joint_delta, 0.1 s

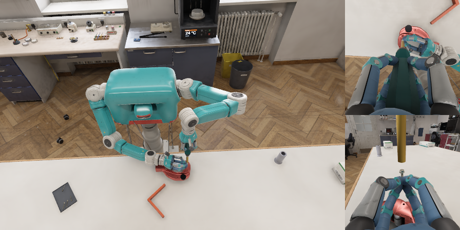R joints 35 -5 -54 74 -87 12 -114, 399 245 869, 26 97 0, 68 -18 -71, 0, tips 0 -6 122, 6 0 122, 0 6 122, -6 0 122. L joints 88 71 -59 116 -73 100 26, 398 255 1066, 2 0 -100, 76 -65 2, 25, tips 0 20 122, 19 0 123, 0 -19 123, -20 0 123. Torso joints 412. Base. Camera 956 196 1930, -67 -1 -74, 2 100 -4

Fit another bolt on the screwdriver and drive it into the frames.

R500500500501500500501500t500512493i480500487m500482488r520500487 L490501497506491492500485t500482491i471496482m502528482r527496483 B500500500
